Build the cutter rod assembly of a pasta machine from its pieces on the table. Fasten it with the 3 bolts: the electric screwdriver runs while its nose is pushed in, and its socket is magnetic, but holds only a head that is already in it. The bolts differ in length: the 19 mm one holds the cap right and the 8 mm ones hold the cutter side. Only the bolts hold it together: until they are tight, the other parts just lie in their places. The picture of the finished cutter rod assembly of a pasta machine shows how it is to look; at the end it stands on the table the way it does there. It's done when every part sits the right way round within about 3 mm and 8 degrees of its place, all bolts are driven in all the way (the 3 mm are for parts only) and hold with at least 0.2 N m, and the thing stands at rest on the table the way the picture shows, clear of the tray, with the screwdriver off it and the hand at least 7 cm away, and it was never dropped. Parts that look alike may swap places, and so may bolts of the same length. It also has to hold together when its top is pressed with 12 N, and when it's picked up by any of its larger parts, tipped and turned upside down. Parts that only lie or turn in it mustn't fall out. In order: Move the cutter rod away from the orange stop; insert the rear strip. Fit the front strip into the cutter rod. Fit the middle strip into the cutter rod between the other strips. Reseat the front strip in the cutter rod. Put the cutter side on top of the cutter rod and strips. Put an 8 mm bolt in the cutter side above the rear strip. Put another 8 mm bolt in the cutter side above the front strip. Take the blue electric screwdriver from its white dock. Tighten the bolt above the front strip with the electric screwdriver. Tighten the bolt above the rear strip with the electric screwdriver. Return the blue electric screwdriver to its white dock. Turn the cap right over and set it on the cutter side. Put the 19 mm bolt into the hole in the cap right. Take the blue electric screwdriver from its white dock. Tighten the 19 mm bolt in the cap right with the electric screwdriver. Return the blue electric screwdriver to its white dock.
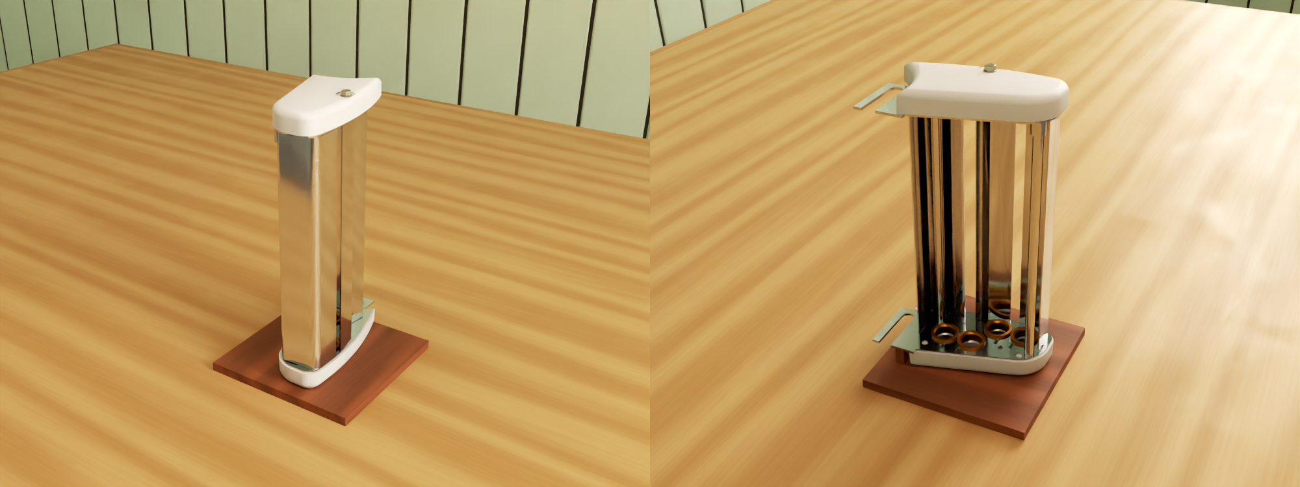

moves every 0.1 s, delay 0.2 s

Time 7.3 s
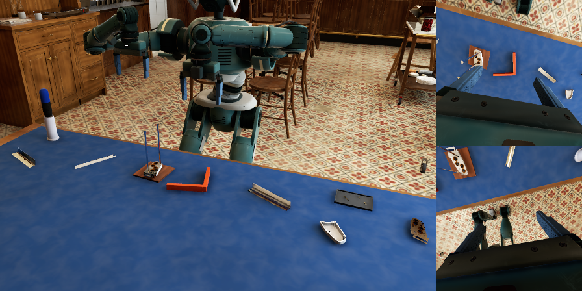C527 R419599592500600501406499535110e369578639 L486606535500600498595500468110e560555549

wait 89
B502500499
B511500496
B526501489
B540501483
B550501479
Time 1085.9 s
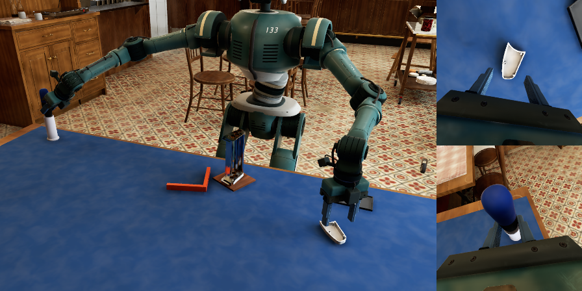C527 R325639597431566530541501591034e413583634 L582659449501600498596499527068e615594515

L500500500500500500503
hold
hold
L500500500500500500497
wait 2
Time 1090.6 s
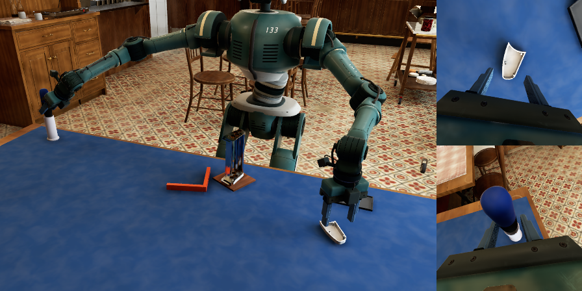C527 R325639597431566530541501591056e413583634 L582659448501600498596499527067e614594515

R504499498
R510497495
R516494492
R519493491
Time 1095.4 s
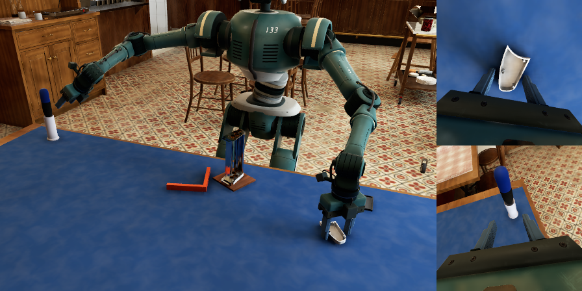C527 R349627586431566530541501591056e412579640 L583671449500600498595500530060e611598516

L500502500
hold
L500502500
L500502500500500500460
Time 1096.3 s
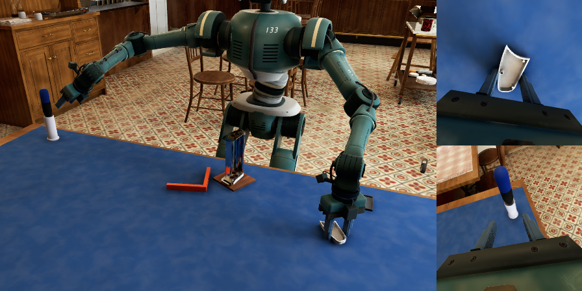C527 R349627586431566530541501591056e412579640 L583672449501600499595499530043e611598516

L499501500500500501490
L499501500500500500490
hold
hold
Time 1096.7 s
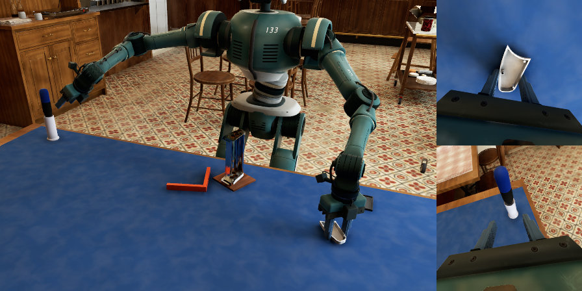C527 R349627586431566530541501591056e412579640 L583672449501600499595500530042e611598516

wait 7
R500500500
Le501491497
hold
hold
L500501500
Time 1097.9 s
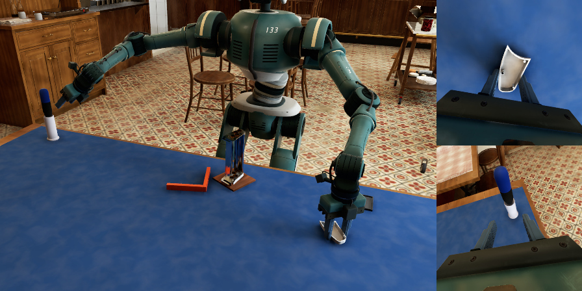C527 R349627586431566530541501591056e412579640 L583672449501600499595500530042e611596515

hold
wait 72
Le500496498
Le501492497
Le501490496
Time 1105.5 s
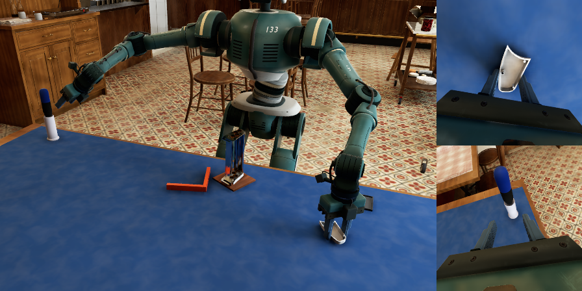C527 R349627586431566530541501591056e412579640 L583672449501600499595500530042e611595515

Le500489496
Le499489496
Le499489496
Le499490496
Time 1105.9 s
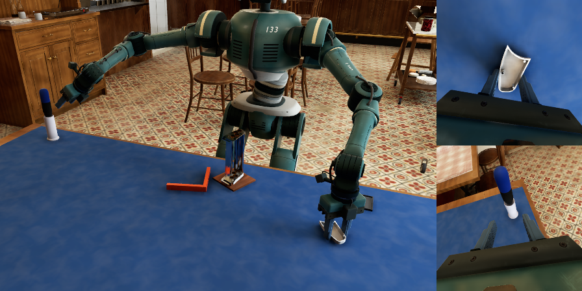C527 R349627586431566530541501591056e412579640 L583672449501600499595500530042e611590513

R501500499500500500506 L500500500e499489496
R512497495498500498500 L500489500
R527495490496500494500 L500473500500501500500
R540493485493499491500 L500458499497503502500
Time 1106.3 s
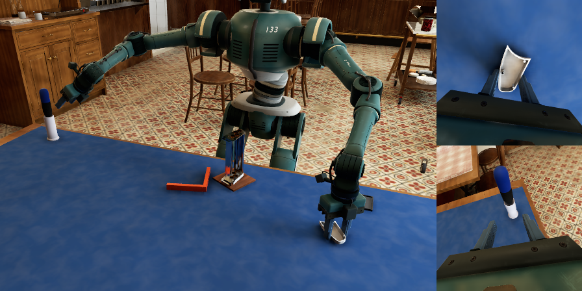C527 R349627585431566530541502591062e412579640 L583671449501600499595500530042e612585512

R548492482491499488500e500491506 L500452498493506503500
R551492481489499485500 L499450498491509504500
R551492480489499483500 L498450497490511504500
R552493480488499481500 L493450500489512505500
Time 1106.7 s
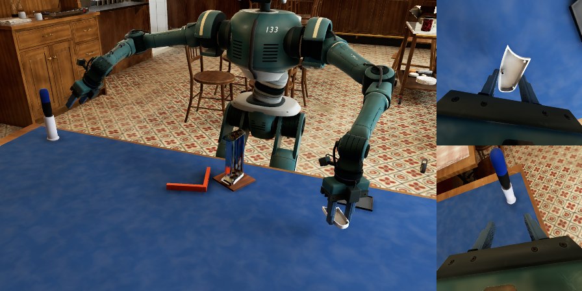C527 R367624579441578521540506592062e412576643 L583653449498600492597504524042e624575514

R553492480488499479500 L487451504488513507500
R554491481489499477500 L479457511487514509500
R554491480489500476500 L471463517487515510500
R554491479490500475500 L465471522487516510500
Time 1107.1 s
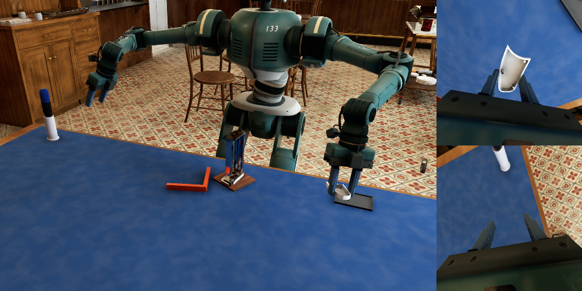C527 R393620570470595503541510591062e412574644 L577630450483595473599517500042e636568520

R555491479491499473500 L461475524487516512500
R556489479492499472500e499500494 L459478526487516514500
R556488480493500472500 L458479527487517515500
R557487480494500472500 L457479528487517516500
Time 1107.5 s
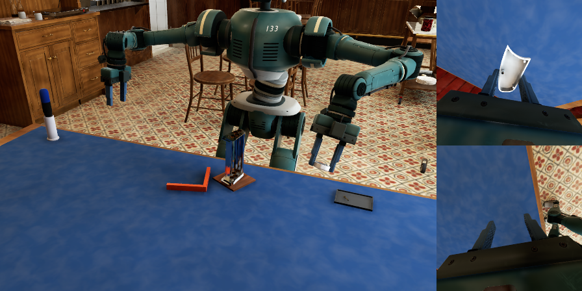C527 R413616562502600491543507590062e412575641 L563620459464586463593529476042e643568525

R556486481496499471500 L457477529487517518500
R554485483498498472500 L459478529488516519500e506501506
R555485483499498472500 L460478531489516520500
R554485484500498474500 L463481535490515520500
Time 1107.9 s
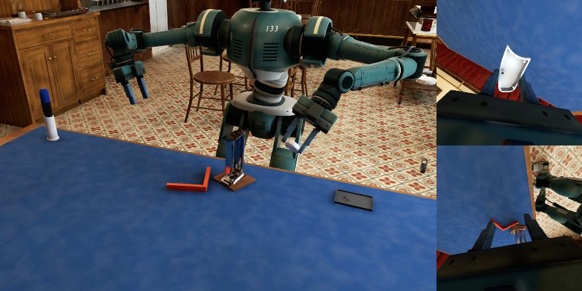C527 R439610554546587485542493591062e412578636 L542609472432562461571543445042e646569528

R554486485501497474500 L465484539491514521500
R553485485502497475500 L469488543491514522500
R551486485503497478500 L475492545492513522500
R547488486502497482500 L481496544494511520500e500521503
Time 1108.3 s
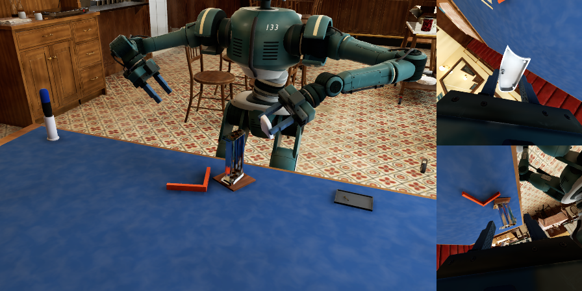C527 R460604548573567488534479592062e414585627 L528602486412536469547550427042e647572530

R541492489502497485500e505514479 L485498540496509517500e499529504
R537494492502497487500 L486499538497508516500e497531505
R536497494502497489500 L486498542497508517500
R535503497502497490500 L485500547497508518500
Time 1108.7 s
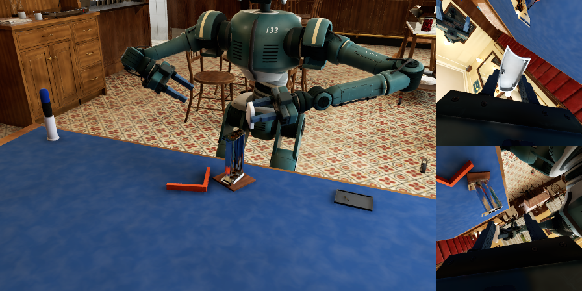C527 R479600543588547495523467592062e417591617 L520600504402508481520553418042e647583531

R530507498502498492500 L484500549497507518500
R522506499502499494500 L485500547498506517500
R512504501501499497500 L487500542499505514500
L489501536499504511500
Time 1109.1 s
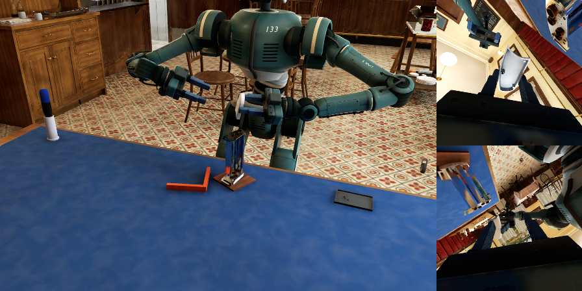C527 R493602541594534500514462591062e420597613 L513599524402481492497551414042e641598533

R500500500 L491501530499503508500e488526508
L493501521500502505500
L496500512500501503500e495513506
L499500504500501501500
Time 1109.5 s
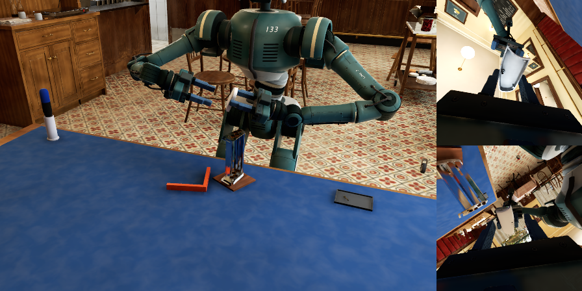C527 R495602542594533500513461591062e421598612 L508599538406467497485549414042e636608536

hold
hold
hold
hold
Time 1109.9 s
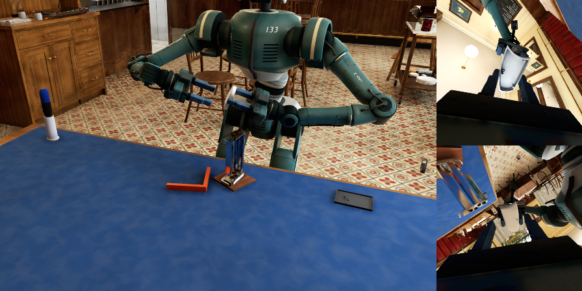C527 R495602542594533500513461591062e421598612 L508600540406465498483549414042e635609536

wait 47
R504502500
R512505500499501499500
R519507500
R522507501499501499500
R522506500
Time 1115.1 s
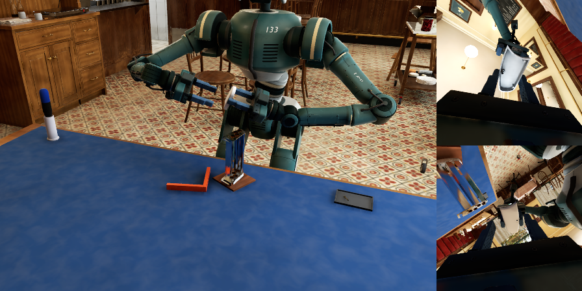C527 R499603542595532499514462592062e422599612 L508600540406465498483549414042e636609536

R521507500
R515506500499500500460
R507503500499500500460
R502500500500500500460
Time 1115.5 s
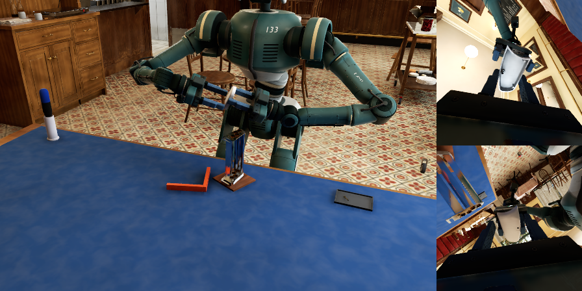C527 R508606542595532499514463592062e424602610 L508600540406465498483549414042e636609536

R500500500500500500460
R499500499500500500460
R499500499500500500490
R499500500500500500490
